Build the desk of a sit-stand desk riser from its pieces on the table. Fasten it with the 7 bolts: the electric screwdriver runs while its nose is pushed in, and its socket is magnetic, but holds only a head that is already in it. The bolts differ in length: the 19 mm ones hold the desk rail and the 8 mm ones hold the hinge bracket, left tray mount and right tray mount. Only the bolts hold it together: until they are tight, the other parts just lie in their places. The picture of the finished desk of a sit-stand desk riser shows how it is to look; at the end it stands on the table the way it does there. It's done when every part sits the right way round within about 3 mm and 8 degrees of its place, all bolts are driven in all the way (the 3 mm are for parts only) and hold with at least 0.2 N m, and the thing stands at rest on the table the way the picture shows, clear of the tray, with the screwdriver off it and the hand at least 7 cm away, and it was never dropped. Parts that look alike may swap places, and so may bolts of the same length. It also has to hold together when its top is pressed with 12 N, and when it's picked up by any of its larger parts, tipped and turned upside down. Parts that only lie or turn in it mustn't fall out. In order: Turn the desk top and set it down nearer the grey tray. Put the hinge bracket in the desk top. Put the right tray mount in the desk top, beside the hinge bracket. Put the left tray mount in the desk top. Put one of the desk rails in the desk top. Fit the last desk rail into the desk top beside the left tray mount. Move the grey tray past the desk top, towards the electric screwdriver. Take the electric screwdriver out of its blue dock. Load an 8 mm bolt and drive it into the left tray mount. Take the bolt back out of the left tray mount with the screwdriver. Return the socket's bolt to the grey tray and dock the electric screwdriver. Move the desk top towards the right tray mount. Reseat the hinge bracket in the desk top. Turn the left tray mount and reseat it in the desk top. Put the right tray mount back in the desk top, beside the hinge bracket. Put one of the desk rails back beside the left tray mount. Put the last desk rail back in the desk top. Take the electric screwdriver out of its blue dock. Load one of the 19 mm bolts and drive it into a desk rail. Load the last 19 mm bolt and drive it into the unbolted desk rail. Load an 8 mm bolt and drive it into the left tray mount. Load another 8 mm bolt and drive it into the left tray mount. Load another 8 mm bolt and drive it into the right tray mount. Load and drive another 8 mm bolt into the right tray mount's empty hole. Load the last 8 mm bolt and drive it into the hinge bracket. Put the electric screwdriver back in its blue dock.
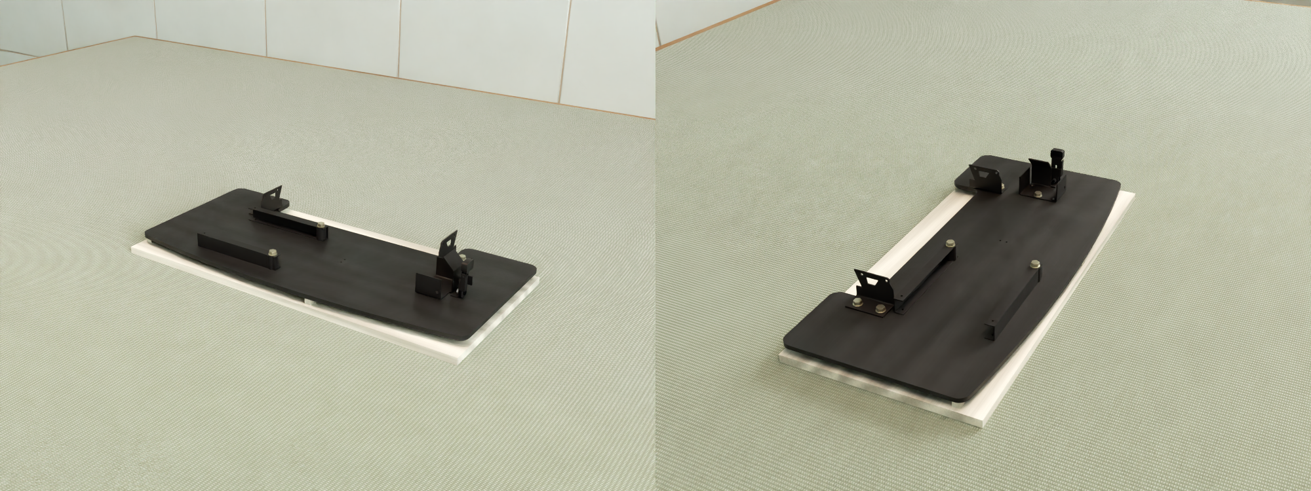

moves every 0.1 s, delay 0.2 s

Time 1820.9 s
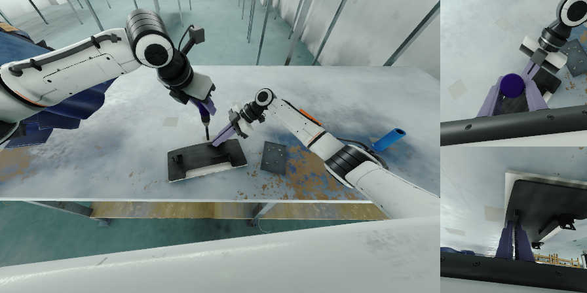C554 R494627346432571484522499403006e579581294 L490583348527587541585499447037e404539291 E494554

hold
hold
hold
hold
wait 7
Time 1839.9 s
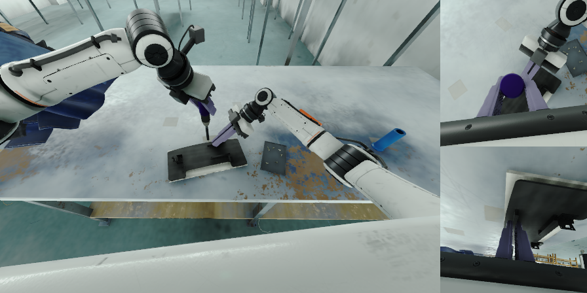C554 R494627346432571483524499403006e579581294 L490583348527587541585499447037e404539291 E494554

hold
hold
hold
hold
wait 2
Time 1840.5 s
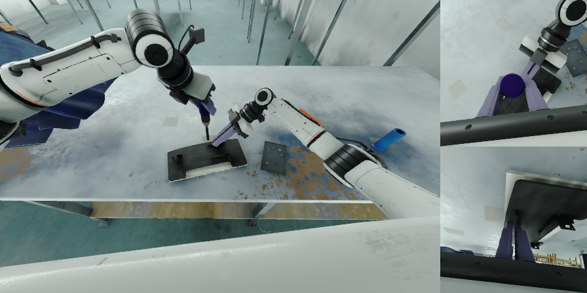C554 R494627346432571483524499403006e579581294 L490583348527587541585499447037e404539291 E494554

hold
hold
hold
hold
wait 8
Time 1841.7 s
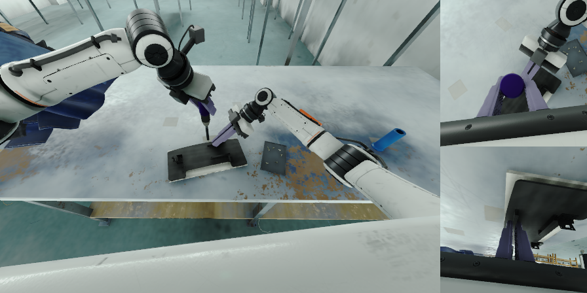C554 R494627346432571483524499403006e579581294 L490583348527587541585499447037e404539291 E494554

hold
hold
hold
hold
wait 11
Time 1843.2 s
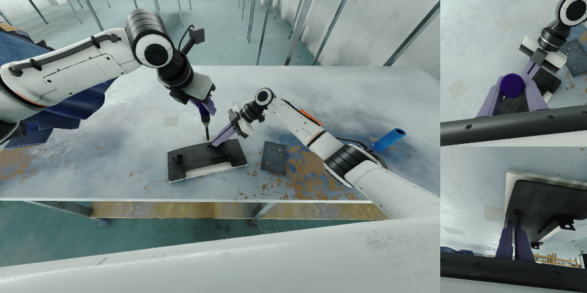C554 R494627346432571483524499403006e579581294 L490583348527587541585499447037e404539291 E494554

hold
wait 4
L499500500
L498501500
L499502500
